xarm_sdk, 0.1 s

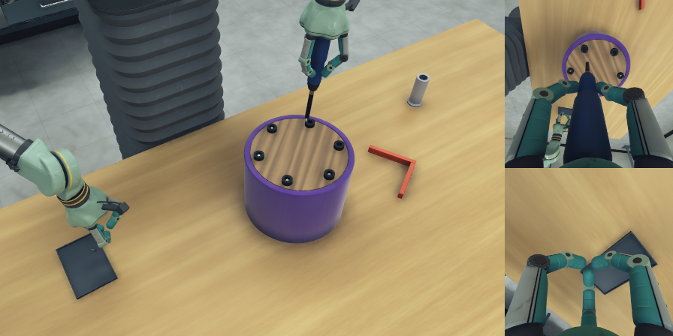R 461 -324 70, 2 18 -98, 31 -94 -17, 10, tips 0 -13 133, 11 7 133, -11 6 132. L 529 175 380, 2 -9 -100, 71 70 -5, 21, tips 0 19 147, 20 -12 147, -11 -6 145. Base. Camera 1130 -341 973, -56 34 -76, 51 86 0
right.set_servo_cartesian([460.6, -323.7, 69.8, -170.3, -4.1, 17.5])
right.set_gripper_position(60)
right.move_thumb(0.0, -13.2, 132.6)
right.move_index(11.4, 6.6, 132.5)
right.move_middle(-11.0, 6.4, 132.1)
left.set_servo_cartesian([528.9, 175.3, 380.0, -177.3, 4.3, 134.8])
left.set_gripper_position(126)
left.move_thumb(0.0, 19.3, 146.7)
left.move_index(19.7, -12.4, 146.6)
left.move_middle(-11.5, -6.3, 145.5)
base.move(0.0, 0.0, 0.0)

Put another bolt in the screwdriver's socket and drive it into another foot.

right.set_servo_cartesian([449.1, -359.1, 51.5, -177.7, -0.6, 10.6])
right.set_gripper_position(69)
right.move_thumb(0.0, -13.7, 132.5)
right.move_index(11.4, 6.5, 132.5)
right.move_middle(-12.3, 7.0, 132.1)
left.set_servo_cartesian([528.9, 196.0, 368.6, -179.6, 2.4, 134.7])
left.set_gripper_position(39)
left.move_thumb(1.0, -6.6, 131.7)
left.move_index(-11.3, 9.6, 122.6)
left.move_middle(14.4, 5.9, 126.5)
